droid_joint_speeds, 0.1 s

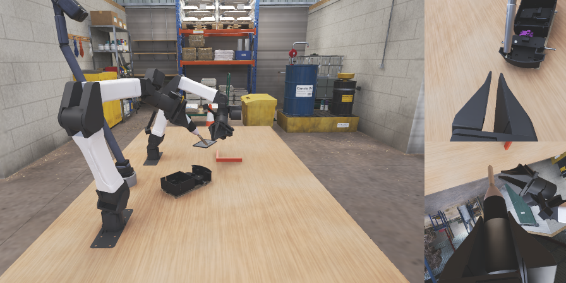R joints 68 -17 108 34 123 34, 262 4 257, 77 44 -47, -38 90 22, 36. L joints 7 21 91 67 37 53, 378 103 169, -8 -80 -60, -73 46 -50, 12. Camera 368 -1014 498, 0 96 -30, 100 -1 -1

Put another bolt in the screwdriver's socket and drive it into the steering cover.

[-0.18, 0.13, -0.27, 0.29, -0.34, -0.34, 0.65, 0.00, 0.00, 0.00, 0.00, 0.00, 0.00, 0.84]
